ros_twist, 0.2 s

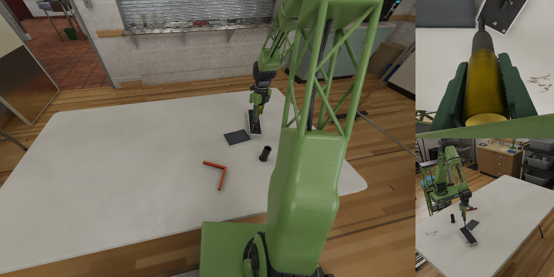R 718 -61 181, -12 -9 -99, 60 -80 0, 34. Base. Head 2 48. Camera 18 197 747, 67 2 -74, 3 -100 0

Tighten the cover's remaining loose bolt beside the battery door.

twist: {linear: {x: 0.000, y: -0.001, z: -0.002}, angular: {x: 0.00, y: 0.00, z: 0.00}}
gripper: {position: 0.025}
cmd_vel: {linear: {x: 0.000, y: 0.000}, angular: {z: 0.00}}
head: {pan: 0.00, tilt: 0.00}
